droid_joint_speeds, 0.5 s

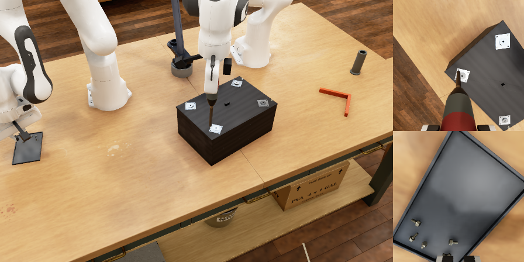R joints -87 15 10 156 -19 9 -80, 171 -733 44, 0 -1 -100, 37 -93 1, 10. L joints 33 22 15 88 -4 70 -72, 527 -123 341, -1 -2 -100, -86 50 0, 36. Camera 1279 -528 998, -64 30 -71, 43 91 0

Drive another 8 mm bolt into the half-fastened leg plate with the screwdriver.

[-0.16, -0.01, 0.12, 0.00, -0.17, 0.01, -0.56, 0.84, 0.00, 0.00, 0.00, 0.00, 0.00, 0.00, 0.00, 1.00]
